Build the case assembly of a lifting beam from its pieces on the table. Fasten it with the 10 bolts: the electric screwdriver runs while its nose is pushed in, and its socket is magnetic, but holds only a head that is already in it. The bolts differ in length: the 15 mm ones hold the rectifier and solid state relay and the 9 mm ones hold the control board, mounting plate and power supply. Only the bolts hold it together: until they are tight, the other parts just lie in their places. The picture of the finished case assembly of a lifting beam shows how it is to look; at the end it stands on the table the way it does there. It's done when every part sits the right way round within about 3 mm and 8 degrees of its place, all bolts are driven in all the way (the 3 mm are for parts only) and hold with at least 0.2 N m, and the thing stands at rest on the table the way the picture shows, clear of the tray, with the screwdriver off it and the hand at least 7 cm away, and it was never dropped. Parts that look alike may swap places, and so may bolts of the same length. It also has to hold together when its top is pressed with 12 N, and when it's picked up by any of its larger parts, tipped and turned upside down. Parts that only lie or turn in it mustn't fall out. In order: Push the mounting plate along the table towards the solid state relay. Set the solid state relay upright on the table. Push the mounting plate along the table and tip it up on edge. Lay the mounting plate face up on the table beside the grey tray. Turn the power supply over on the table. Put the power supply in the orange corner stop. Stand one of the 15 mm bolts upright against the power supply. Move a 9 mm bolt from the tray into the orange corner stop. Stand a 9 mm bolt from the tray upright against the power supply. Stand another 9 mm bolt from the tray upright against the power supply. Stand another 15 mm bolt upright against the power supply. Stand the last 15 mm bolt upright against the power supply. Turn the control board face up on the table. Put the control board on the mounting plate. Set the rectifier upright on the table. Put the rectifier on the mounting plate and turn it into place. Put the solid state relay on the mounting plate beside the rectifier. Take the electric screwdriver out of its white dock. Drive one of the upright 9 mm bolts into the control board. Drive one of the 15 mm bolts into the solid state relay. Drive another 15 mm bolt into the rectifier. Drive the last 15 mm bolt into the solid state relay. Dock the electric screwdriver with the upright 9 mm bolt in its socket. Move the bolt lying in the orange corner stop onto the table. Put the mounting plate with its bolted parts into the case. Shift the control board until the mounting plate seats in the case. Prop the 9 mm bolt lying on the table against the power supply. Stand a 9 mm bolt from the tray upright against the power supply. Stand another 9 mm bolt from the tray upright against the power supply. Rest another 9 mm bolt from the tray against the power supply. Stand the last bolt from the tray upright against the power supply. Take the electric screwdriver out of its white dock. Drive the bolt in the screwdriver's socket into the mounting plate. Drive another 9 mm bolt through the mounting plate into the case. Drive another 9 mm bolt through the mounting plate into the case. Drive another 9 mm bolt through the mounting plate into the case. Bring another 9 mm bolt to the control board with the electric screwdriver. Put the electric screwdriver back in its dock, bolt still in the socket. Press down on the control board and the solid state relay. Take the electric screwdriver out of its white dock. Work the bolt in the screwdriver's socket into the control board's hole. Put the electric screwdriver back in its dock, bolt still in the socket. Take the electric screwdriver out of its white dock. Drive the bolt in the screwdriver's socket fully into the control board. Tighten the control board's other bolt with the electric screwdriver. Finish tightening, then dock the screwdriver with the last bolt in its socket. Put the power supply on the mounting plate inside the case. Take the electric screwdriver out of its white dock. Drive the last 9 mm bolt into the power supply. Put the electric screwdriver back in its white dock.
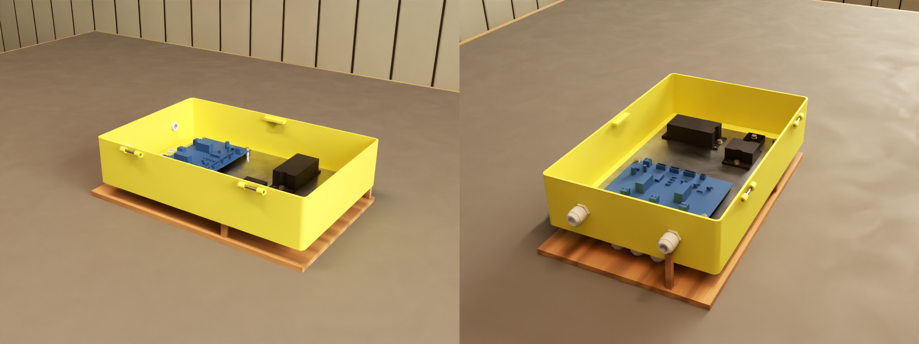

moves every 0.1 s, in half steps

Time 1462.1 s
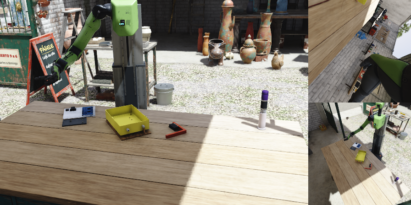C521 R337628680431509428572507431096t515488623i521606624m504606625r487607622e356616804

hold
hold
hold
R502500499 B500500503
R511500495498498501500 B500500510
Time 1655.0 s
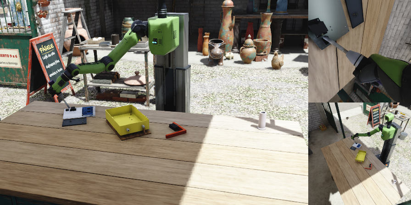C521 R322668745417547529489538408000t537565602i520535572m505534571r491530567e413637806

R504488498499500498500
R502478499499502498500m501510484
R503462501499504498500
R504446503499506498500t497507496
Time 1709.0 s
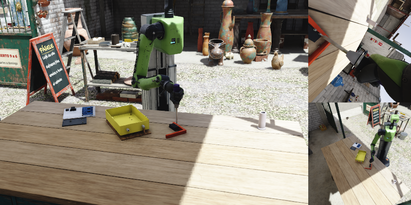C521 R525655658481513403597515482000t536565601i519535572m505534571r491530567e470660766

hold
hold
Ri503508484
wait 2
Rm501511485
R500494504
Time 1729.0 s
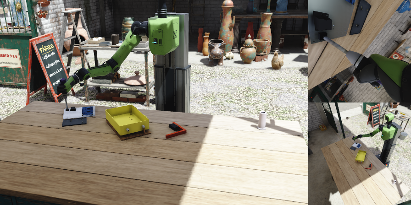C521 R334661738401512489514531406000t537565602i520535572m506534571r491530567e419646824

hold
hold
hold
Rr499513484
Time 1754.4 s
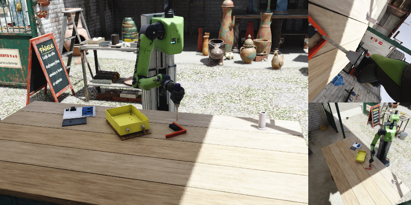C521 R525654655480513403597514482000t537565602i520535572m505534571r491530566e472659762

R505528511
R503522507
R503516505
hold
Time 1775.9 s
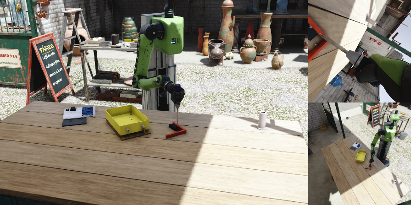C521 R526654656481512403598513483000t537565602i520535572m506534571r491530566e471660764

R499464503
R499450503502502499500
R499432503502504499500
R499420503502506499500m499510485
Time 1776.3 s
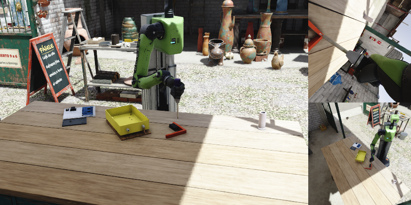C521 R525644656479512403597513481000t537565602i520535572m506534571r491530566e471659760

R497416504502506499500
R497422504503506501500t497504498
R497434504503506501500
R499448503502504499500
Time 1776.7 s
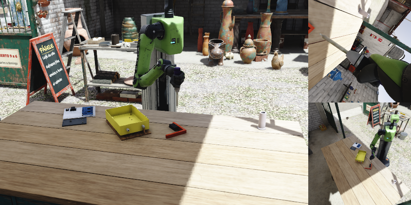C521 R525629656475512404596513476000t536565602i520535572m505534571r491530566e474656753

R499470503
hold
Rm500510485
Rt497505497r498514488
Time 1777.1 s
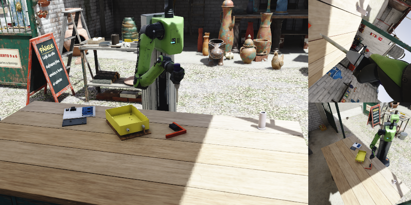C521 R524625656474512404596513475000t536565602i520535572m505534571r491530566e475656750

hold
hold
R499498503502500499500m501510485 B500500495
R487498502502502499500 B500500487
R471498500503504501500 B500500476
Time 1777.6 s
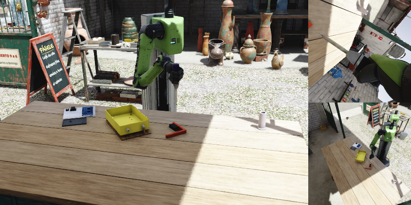C521 R521625656472512405595513473000t536565602i520535572m506534571r491530567e472655751

R457500503503506501500 B500500467
R451498503502506499500 B500500457
R450498506502506499500r499513487 B500500449
R453498509504506500500 B500500441
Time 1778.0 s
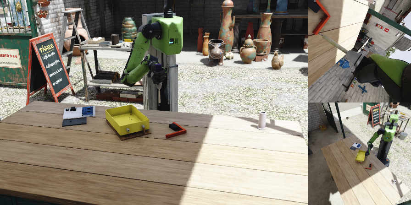C521 R497624657459512410591513461000t536565602i520535572m506534571r491530567e451650757

R459496511504506500500 B500500435
R463496511504506500500t498505497m500510485 B500500428
R468498511504506498500 B500500423
R473498513504506498500 B500500419
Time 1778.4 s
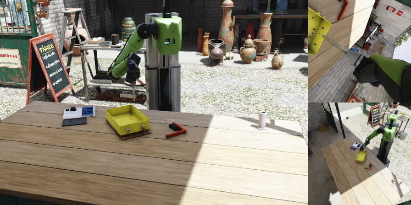C521 R452624669436514424577514438000t536565602i520535572m506534571r491530566e428643774

R479498512504504498500 B500500417
R485498511 B500500415
R491500509502502499500 B500500414
R495500509502502499500 B500500414
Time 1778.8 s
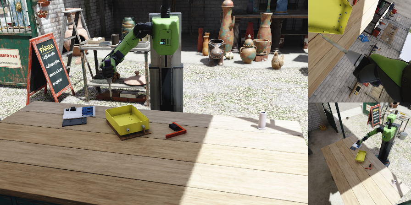C521 R418623689421515441561514422000t536565602i520535572m506534571r491530566e413638800

R502502504 B500500417
R508502498502500499500 B500500420
R513502494 B500500424
R515502490500498500500m499510485 B500500429
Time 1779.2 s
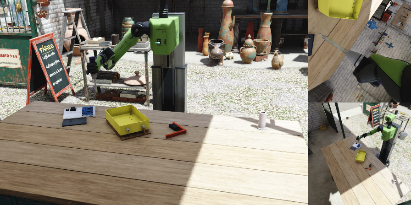C521 R387624720408515464538515409000t536565602i520535572m506534571r491530566e412639824

R517504485500496500500 B500500435
R519504480500494500500t498505498 B500500442
R524504475497494499500 B500500450
R528502469497494499500 B500500458
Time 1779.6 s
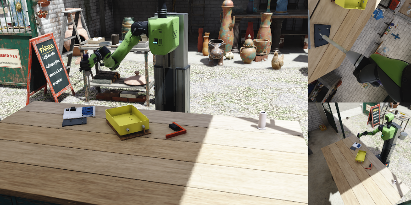C521 R374624739404514477525514404000t537565602i520535572m505534571r491530566e419645837

R529504462500494500500 B500500468
R530504457500492500500 B500500478
R531504454500492500500m500510485 B500500488
R532502456500492500500
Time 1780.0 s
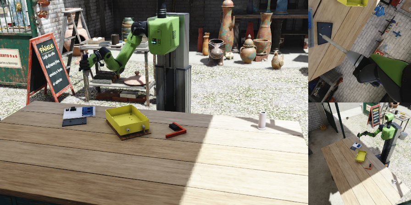C521 R373625741403513479522513403000t537565603i520535572m505534571r491530566e428652832

R530502459500492500500
R523502469499494498500t497505496
R516502482499496498500
R509500491m501511485
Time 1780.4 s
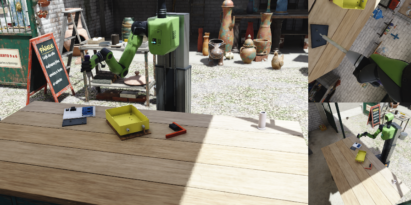C521 R377625735404512476526513404000t536565601i520535572m505534571r491530566e434655825

hold
hold
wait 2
R504500500t498504498
R500498500
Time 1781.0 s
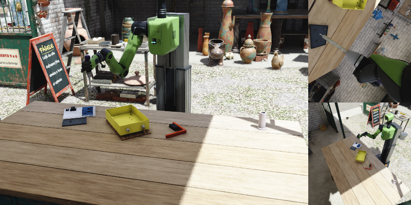C521 R378625734404512475526513404000t536566601i520535572m506534571r491530566e435656824

Rm500510485
R502498499r498514487
hold
R488502499502502499500
R469504499504504498500t497504498
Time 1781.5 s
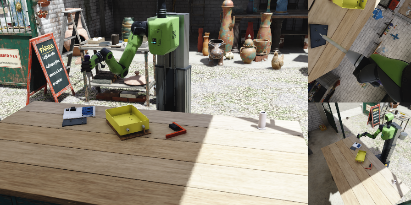C521 R376625734404512476525513404000t537566601i520535572m506534571r491530566e434655824

R447512501506508499500
R434520505506510499500
R426530513506510499500m499511485
R423538519507510501500
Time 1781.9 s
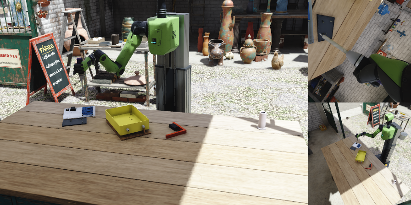C521 R363629736402512483519517403000t536565601i520535572m505534571r491530566e427651825

R427550523507508501500
R437560525506504499500
R456564523505502497500
R471564518504498498500
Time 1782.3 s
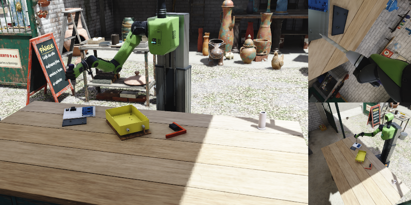C521 R349640741401512488515522403000t536565601i520535572m505534571r491530566e423648831

R484558512t498504498m500511485
R493552508502496499500
R499540503
R504532500501496497500
